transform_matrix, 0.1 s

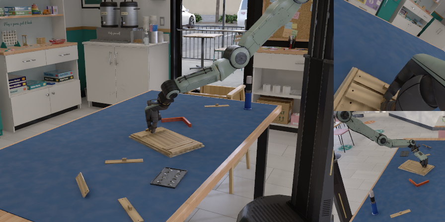R 748 -82 41, 5 -4 -100, 29 -96 5, 0, tips 19 46 149, 22 67 150, 8 54 76, -14 51 68. Base. Camera 1036 1624 637, -20 -94 -28, -98 21 -1
matrix: 0.955 0.293 0.047 0.748 0.294 -0.955 -0.035 -0.082 0.035 0.048 -0.998 0.041; gripper: 0.000; thumb: 0.019 0.046 0.149; index: 0.022 0.067 0.150; middle: 0.008 0.054 0.076; ring: -0.014 0.051 0.068
base: 0.000 0.000 0.000

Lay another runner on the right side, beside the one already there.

matrix: 0.957 0.284 0.065 0.749 0.286 -0.958 -0.027 -0.082 0.054 0.044 -0.998 0.039; thumb: 0.022 0.064 0.142; index: 0.025 0.050 0.144; middle: 0.008 0.053 0.076
